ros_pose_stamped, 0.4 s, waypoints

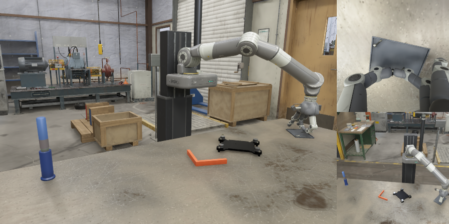R 624 394 21, -5 3 -100, -87 49 5, 2, tips 0 -14 158, 30 112 167, 0 11 160, -30 117 163. Base. Camera 1328 -952 426, -83 52 -22, 53 85 0
pose: {position: {x: 0.6244, y: 0.3940, z: 0.0206}, orientation: {x: 0.505, y: -0.862, z: -0.024, w: 0.012}}
gripper: {position: 0.0018}
thumb: {thumb_x: 0.0000, thumb_y: -0.0138, thumb_z: 0.1577}
index: {index_x: 0.0303, index_y: 0.1121, index_z: 0.1673}
middle: {middle_x: 0.0000, middle_y: 0.0113, middle_z: 0.1599}
ring: {ring_x: -0.0303, ring_y: 0.1174, ring_z: 0.1634}
base: {forward: 0.0000, left: 0.0000, turn_left: 0.000}

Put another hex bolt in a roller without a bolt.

pose: {position: {x: 0.6205, y: 0.3401, z: 0.0670}, orientation: {x: 0.548, y: -0.831, z: 0.027, w: 0.090}}
gripper: {position: 0.0000}
thumb: {thumb_x: 0.0000, thumb_y: -0.0118, thumb_z: 0.1567}
index: {index_x: 0.0303, index_y: 0.1146, index_z: 0.1653}
middle: {middle_x: 0.0000, middle_y: 0.0073, middle_z: 0.1579}
ring: {ring_x: -0.0303, ring_y: 0.1092, ring_z: 0.1688}
